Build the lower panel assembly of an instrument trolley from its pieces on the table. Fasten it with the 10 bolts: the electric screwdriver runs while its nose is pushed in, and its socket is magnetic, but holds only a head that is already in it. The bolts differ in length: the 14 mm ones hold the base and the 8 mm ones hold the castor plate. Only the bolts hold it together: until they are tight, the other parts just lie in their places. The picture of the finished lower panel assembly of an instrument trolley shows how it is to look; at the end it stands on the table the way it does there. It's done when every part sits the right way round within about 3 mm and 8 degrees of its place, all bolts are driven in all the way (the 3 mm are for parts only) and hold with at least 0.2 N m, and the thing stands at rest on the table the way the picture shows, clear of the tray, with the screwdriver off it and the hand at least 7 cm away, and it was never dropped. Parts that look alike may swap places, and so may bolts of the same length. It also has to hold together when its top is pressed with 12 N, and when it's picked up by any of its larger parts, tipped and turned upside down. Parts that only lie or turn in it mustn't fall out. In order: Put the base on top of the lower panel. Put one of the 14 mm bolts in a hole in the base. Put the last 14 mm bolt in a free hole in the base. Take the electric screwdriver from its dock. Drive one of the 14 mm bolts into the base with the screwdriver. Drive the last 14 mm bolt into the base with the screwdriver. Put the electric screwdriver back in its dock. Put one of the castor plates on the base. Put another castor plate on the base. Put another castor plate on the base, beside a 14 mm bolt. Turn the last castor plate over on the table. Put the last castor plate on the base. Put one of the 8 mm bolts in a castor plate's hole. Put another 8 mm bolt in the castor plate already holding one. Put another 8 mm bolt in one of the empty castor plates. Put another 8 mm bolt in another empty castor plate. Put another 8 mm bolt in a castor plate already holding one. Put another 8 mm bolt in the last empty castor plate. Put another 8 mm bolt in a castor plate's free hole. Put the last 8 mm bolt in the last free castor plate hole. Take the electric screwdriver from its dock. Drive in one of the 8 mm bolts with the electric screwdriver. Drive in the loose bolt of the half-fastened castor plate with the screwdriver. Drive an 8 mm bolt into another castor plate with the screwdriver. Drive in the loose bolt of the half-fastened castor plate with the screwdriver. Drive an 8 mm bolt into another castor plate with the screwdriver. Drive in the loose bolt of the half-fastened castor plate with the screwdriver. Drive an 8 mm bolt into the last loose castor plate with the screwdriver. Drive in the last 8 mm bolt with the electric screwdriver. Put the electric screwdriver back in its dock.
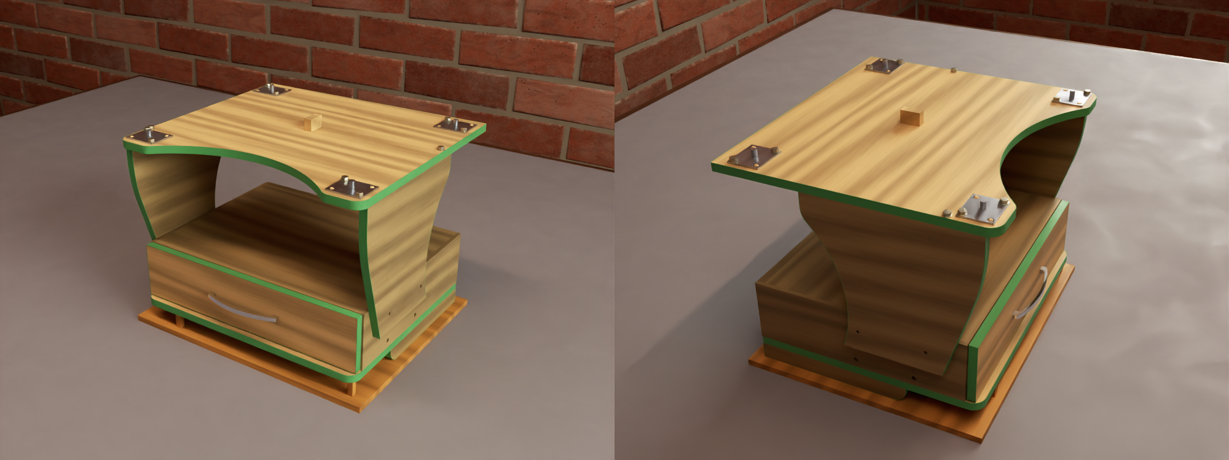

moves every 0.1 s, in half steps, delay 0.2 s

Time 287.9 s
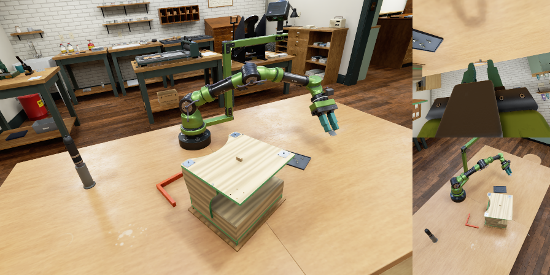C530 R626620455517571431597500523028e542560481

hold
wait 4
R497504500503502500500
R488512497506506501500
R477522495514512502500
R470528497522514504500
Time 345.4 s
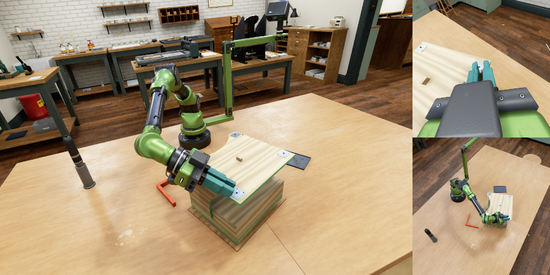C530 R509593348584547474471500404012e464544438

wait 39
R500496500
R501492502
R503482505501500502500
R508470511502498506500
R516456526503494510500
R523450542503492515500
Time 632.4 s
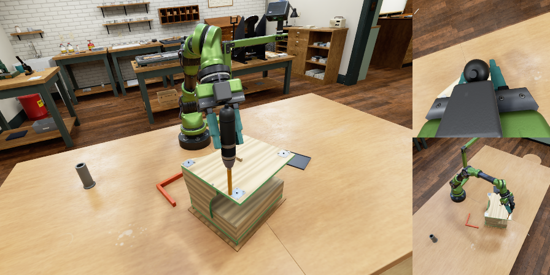C530 R508561348513584448402501478036e486531452

hold
hold
hold
hold
hold
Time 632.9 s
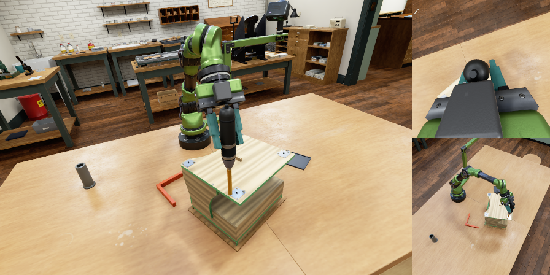C530 R508561348513584448402501478036e486531452

hold
hold
hold
hold
hold
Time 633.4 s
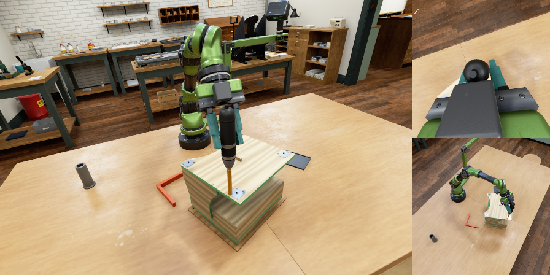C530 R508561348513584448402501478036e486531452

R500512497
R500510497
R500506497
R500500497
R502494499
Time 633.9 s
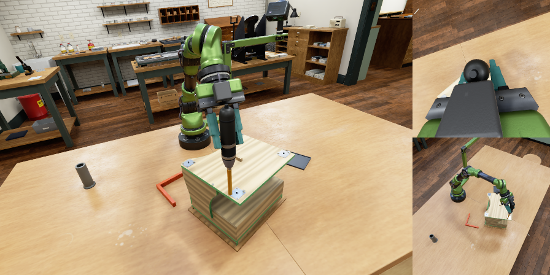C530 R508561348513584448402501478036e486531452

R503488500
R508480504
R514472510497500500500
R517480510
R519488509
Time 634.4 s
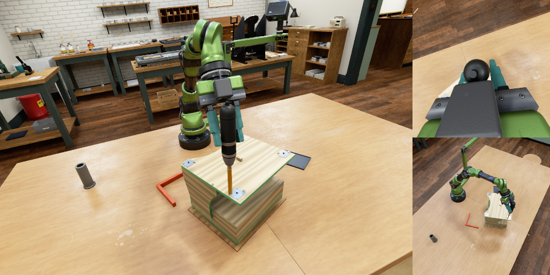C530 R509558348512585448402501478036e487532451

R516494508
R509498506
R504500502
hold
hold
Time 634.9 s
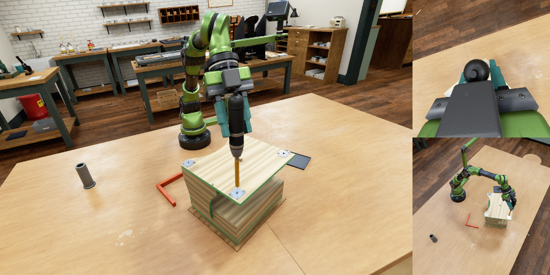C530 R513556350512584448402501478036e488531452

R500498500
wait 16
R502498499
R504500499
R508502497
R508502494
R508502494
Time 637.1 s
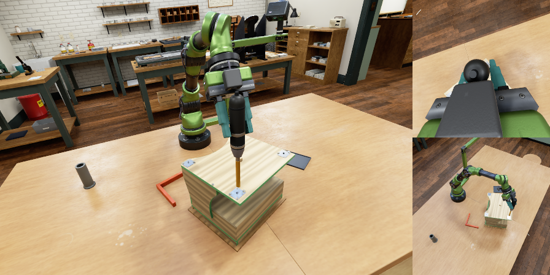C530 R514557350512584448402501478036e489532452

R509502496502500499500
R509502496
R506504495
R503506498
R503506500
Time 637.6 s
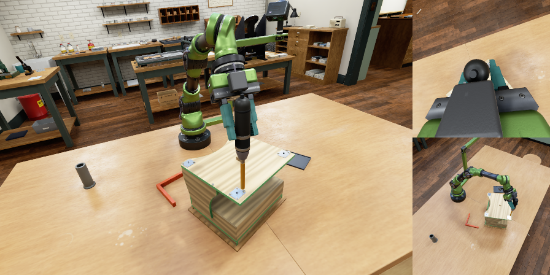C530 R516558348513585448402501478036e490534449

R501504502
R498502501
R498502501
hold
R500504500
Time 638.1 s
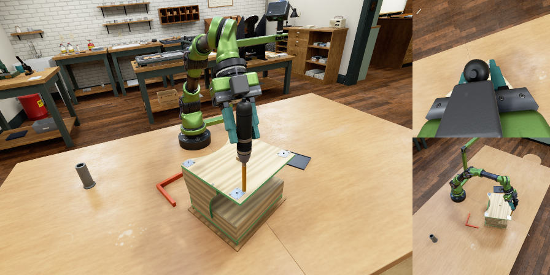C530 R516559348513585448402501478036e490533450

hold
R500504500
R500506500
R502508499
R502508499
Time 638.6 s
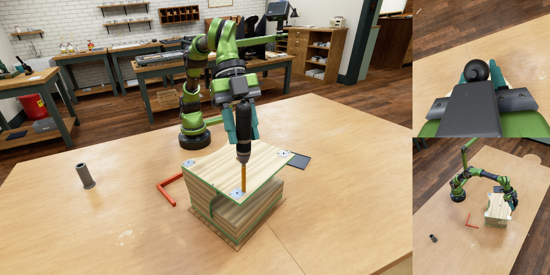C530 R516560348513585448402501478036e490533451

R502508499
R502508499
hold
hold
hold
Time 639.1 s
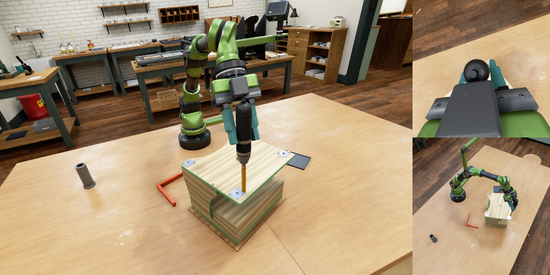C530 R516560348512585448402501478036e490533451

R500508497
hold
hold
hold
R502510499
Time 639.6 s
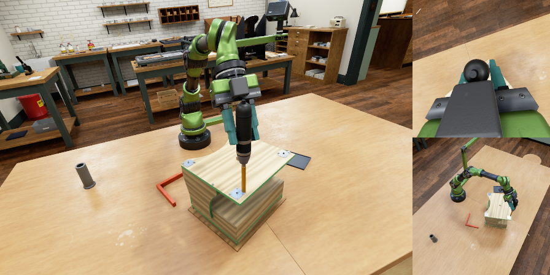C530 R516560348513585448402501478036e490533450

R502512499
R502512499
R502512499
R500512497
R500512497
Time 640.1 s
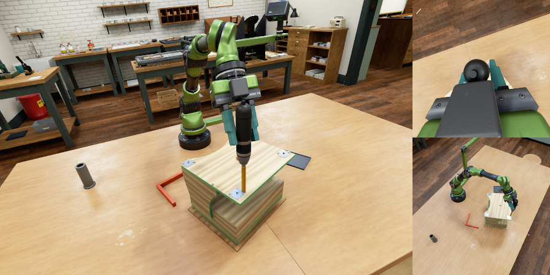C530 R516561348513584448402501478036e490532451

R500514497
hold
hold
R502514499
hold
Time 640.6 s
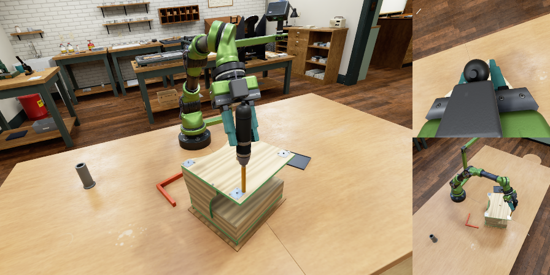C530 R516561348513584448402501478036e490532451

hold
R500516497
hold
hold
hold
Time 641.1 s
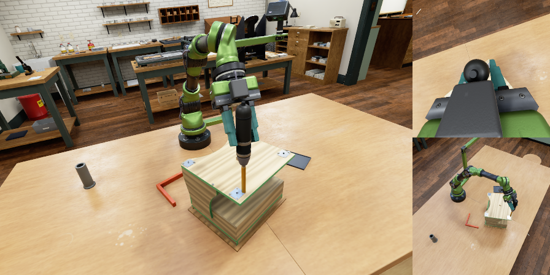C530 R516561348513584448402501478036e489532451

hold
R502516496
hold
hold
hold
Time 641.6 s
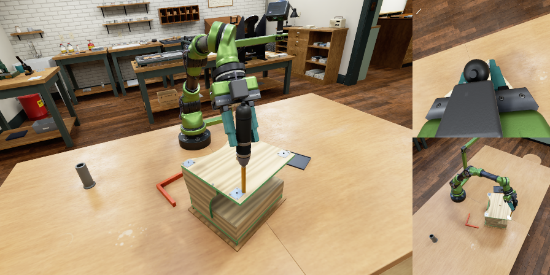C530 R516561348513584448402501478036e490532451

R500516497
hold
hold
hold
hold
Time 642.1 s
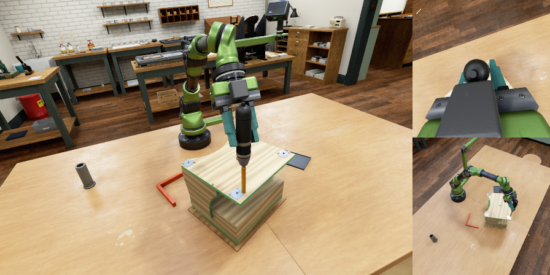C530 R516561348513584448402501478036e489532451

hold
R500516497
R500516497
hold
hold
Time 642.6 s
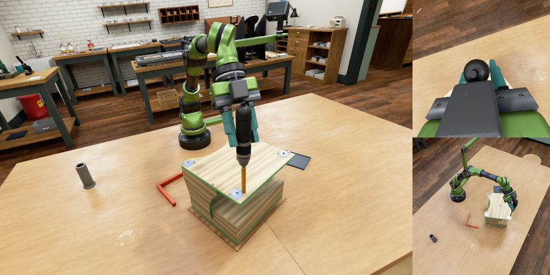C530 R516561348513584448403501478036e489532452

hold
hold
hold
hold
hold
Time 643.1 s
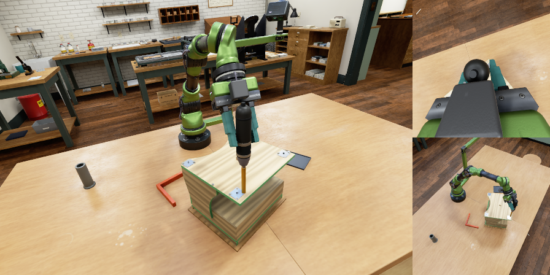C530 R516561348513584448402501478036e489532452

hold
hold
hold
hold
hold
